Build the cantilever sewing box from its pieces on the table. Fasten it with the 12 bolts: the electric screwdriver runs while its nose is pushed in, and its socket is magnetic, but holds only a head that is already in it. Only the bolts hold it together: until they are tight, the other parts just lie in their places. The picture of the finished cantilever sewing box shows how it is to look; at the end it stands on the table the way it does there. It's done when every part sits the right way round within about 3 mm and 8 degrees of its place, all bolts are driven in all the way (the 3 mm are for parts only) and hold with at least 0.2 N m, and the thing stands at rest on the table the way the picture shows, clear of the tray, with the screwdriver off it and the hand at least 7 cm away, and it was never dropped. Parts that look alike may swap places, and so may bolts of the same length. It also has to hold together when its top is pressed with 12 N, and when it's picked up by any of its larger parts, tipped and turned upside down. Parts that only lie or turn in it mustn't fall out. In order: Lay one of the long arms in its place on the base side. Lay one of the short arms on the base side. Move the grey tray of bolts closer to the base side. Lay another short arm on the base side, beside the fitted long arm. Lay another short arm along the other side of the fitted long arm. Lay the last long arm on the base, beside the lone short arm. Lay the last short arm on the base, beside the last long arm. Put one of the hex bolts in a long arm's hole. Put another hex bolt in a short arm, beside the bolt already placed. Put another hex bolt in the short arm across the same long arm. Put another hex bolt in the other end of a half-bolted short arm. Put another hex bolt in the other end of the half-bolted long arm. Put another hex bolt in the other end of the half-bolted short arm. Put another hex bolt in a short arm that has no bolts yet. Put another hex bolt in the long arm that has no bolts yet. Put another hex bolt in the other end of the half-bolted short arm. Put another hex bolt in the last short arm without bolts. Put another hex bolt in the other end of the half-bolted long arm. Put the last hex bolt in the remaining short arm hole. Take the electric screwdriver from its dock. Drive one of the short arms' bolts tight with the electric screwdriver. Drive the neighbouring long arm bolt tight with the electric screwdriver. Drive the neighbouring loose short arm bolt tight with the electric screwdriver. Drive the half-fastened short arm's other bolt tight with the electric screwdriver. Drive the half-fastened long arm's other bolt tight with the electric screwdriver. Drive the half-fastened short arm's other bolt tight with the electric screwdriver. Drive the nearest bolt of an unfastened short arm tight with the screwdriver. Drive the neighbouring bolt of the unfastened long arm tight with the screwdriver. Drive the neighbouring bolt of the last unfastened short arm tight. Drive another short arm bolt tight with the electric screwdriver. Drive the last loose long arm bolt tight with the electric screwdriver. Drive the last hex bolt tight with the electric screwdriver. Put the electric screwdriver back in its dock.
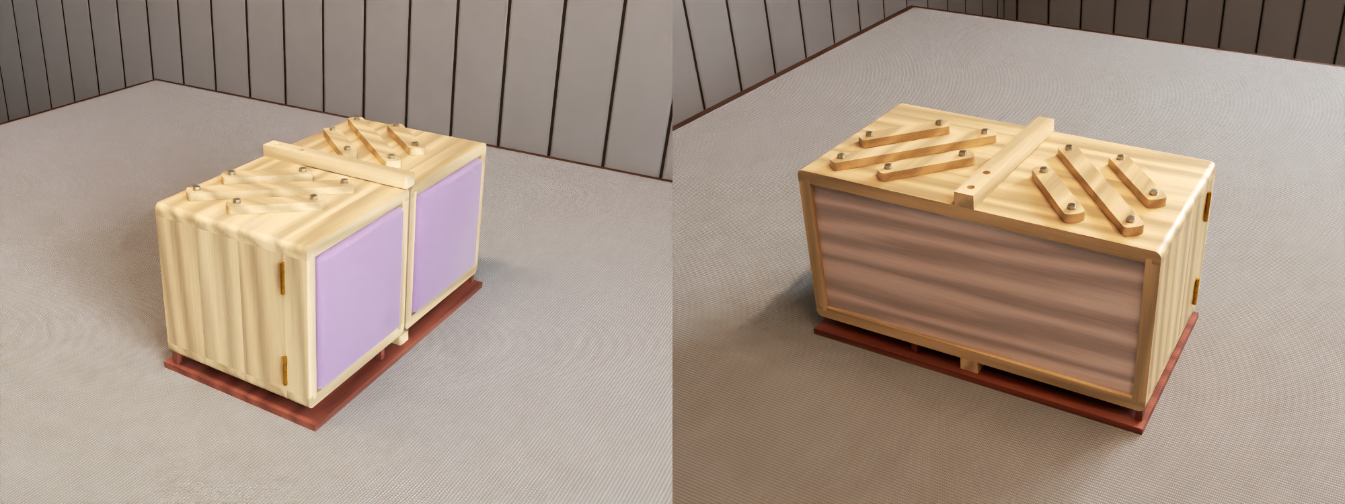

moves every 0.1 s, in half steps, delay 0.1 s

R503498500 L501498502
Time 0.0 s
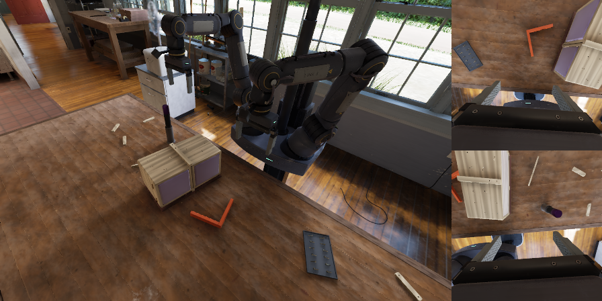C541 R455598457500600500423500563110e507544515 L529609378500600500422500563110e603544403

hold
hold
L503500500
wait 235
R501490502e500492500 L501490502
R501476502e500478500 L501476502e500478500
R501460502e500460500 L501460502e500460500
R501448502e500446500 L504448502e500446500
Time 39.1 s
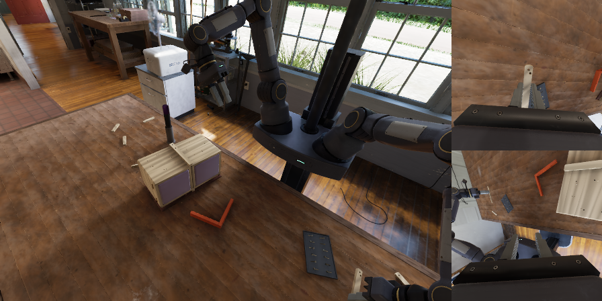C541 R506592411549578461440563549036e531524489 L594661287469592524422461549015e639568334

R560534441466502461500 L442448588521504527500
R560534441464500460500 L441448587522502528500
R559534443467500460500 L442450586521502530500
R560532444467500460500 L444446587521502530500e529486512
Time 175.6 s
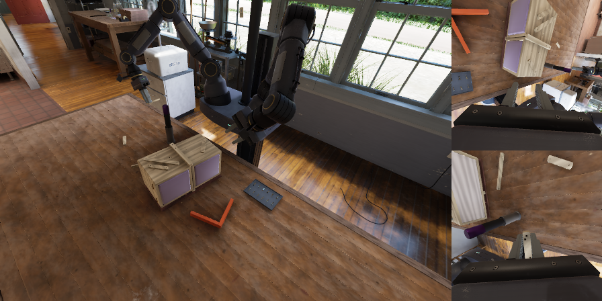C541 R404634493541585467433552553016e430536549 L508612397444570545446428544036e557528434

R554410447479500473500 L435492571528500534500
R559416446478500474500 L439490567528500534500
R563420442476500473500 L439488567528500534500
R565422438476500470500 L439488567528500534500
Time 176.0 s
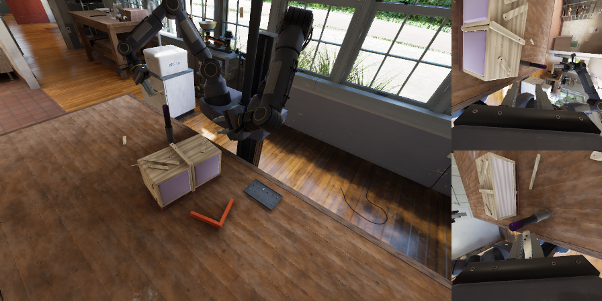C541 R414619483553572456443569545016e433534550 L496611410432548555464412531036e556530432

R567432433476500470500 L438490565526500533500
R570444431476500470500 L441492563526500533500
R576456425475500469500 L445490562526500533500
R576472423476500470500e469520490 L453490552524500527500e464526471
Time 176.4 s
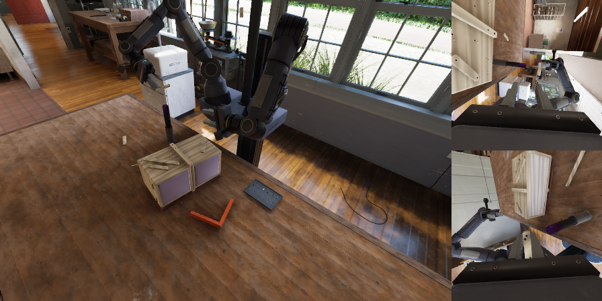C541 R430604467568548445462588530016e433534549 L481609425423515562489401510036e550535425

R579486423476500470500 L462492541518498521500
R579500423476502473500 L474494531513500515500
R576510425478502474500 L488496516505500509500
R577516424479502476500 L497498508503500503500
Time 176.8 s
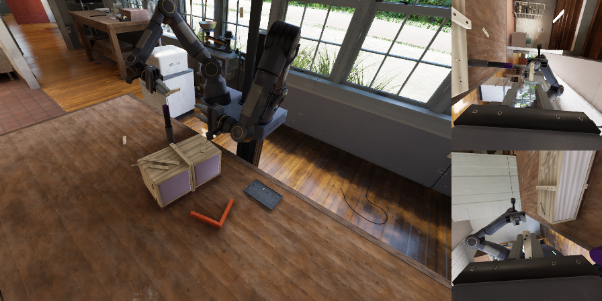C541 R443603453575527439479596517016e427539546 L475608431422501563500400501036e546538422

R573518428482500476500
R571518432483500478500
R557516444484502482500
R542512463489502488500
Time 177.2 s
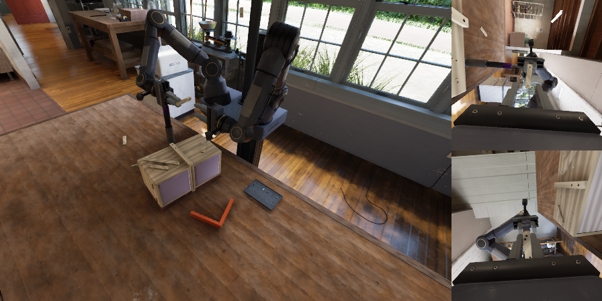C541 R459607437578504437497600502016e412554534 L475608431422500563500400500036e545539421

R524508482495502494500
hold
hold
hold
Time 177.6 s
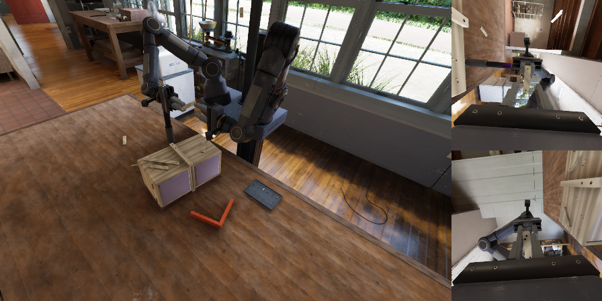C541 R462608434577500437500600500016e410558531 L475608431422500563500400500036e545538421

hold
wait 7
L492498509
L480498520
L470498529
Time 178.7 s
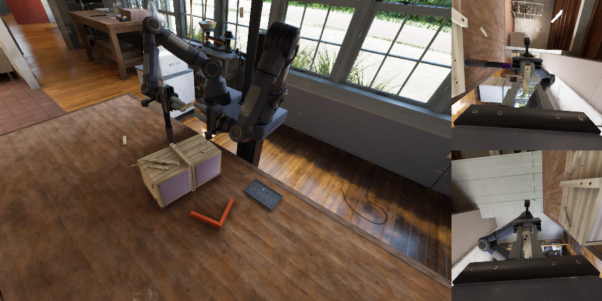C541 R462608434577500437500600500016e410558531 L474608432422500563500400500036e545538421

L467498532
L471496528498500501500
L482496519
L492498509
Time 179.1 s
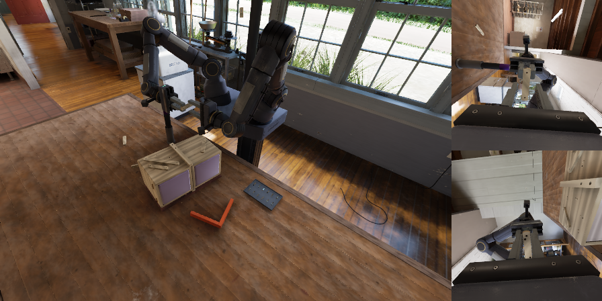C541 R462608434577500437500600500016e410558531 L467607438422500563501400501036e542538423

L495500507
L497498505
hold
hold
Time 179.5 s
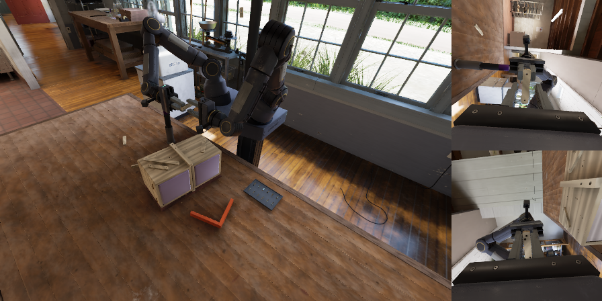C541 R462608434577500437500600500016e410558531 L466607439422500563501400501036e542538423

L503498500500500500464
hold
hold
L501500502
hold
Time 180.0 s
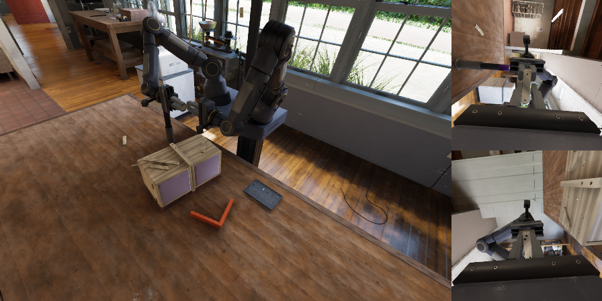C541 R462607434577500437500600500016e410558531 L466608439422500563500400501015e542538423

hold
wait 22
R501502502500500500518
hold
hold
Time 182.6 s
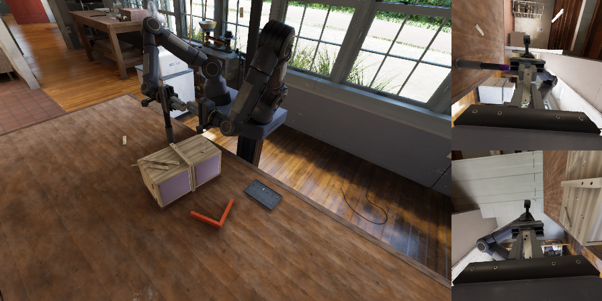C541 R462608434577499437501600500016e410558531 L466608439422500563500400501015e542538423

hold
R503500500
hold
R501498502
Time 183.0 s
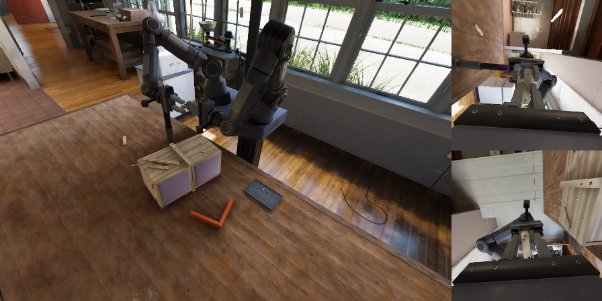C541 R462608434577500437500600500034e410558531 L466607439422500563501400501015e542538423

R494498508501500502500
R482498516
R462496526507500505505
R443492532512500508500
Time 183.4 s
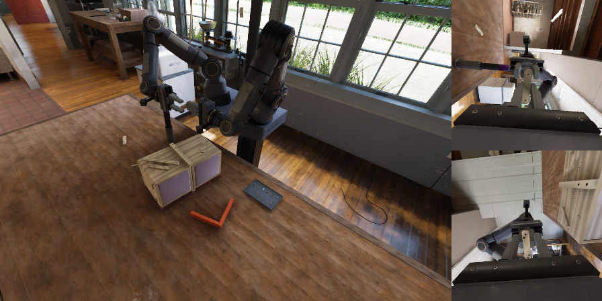C541 R458608437577502437499600502034e411556534 L466607439422500563501400501015e542538423

R429482528520500514500 L500500500497500500500
R425470515526500520500 L499502498493500498500
R429474504531500523500 L494510487482500495500
R435490499535502525500 L486520472469502490500
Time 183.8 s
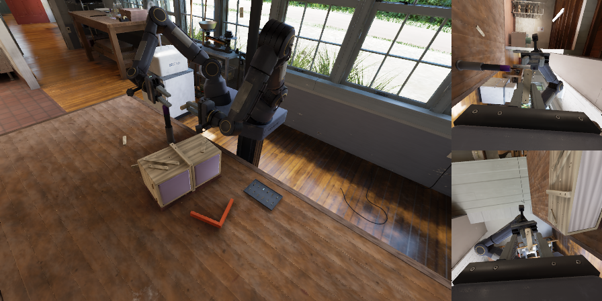C541 R442603440575523439486597520039e420545537 L465608438422505563499400506015e542537424

R441522496538504528500 L477528459454504484500
R442550498541506531500 L472534450443508481500e481482533
R446574502543508534503 L471534446438510478500
R450588504543510534500 L471536446436514476500
